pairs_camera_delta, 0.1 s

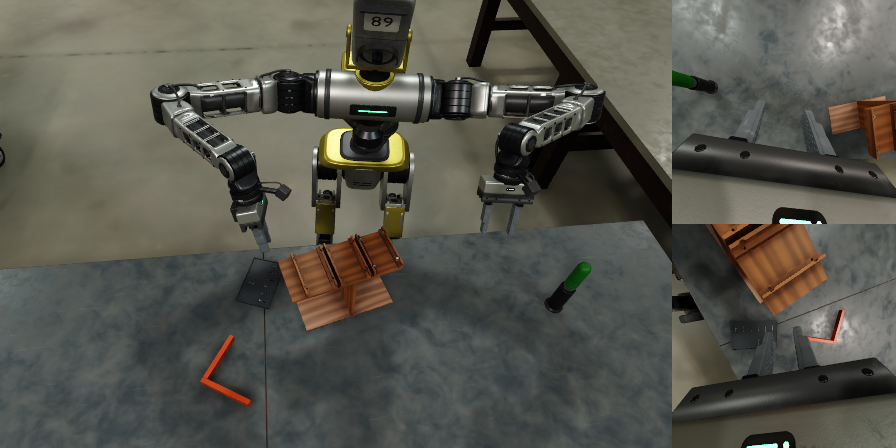R -165 43 1063, 19 81 55, 2 56 -83, 26. L 370 10 1050, -4 89 45, -100 -5 0, 50. Base. Camera 1880, 3 -62 -78

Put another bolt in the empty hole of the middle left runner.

R: position x=-35 y=+15 z=+3 rotation rx=-0.4 ry=+8.3 rz=-3.4 | L: position x=+0 y=+0 z=+0 rotation rx=+0.0 ry=+0.0 rz=-0.1 | base forward=+0 left=+0 turn_left=+0.0
